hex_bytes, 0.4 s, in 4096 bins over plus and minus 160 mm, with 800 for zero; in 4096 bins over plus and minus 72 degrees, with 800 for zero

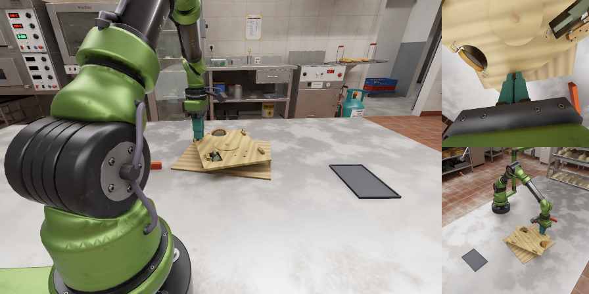R -78 256 647, 0 100 1, -24 0 -97, 7. Camera 314, -1 43 90, 100 1 0

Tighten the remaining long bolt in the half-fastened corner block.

7F682D8007FB806BACEC0
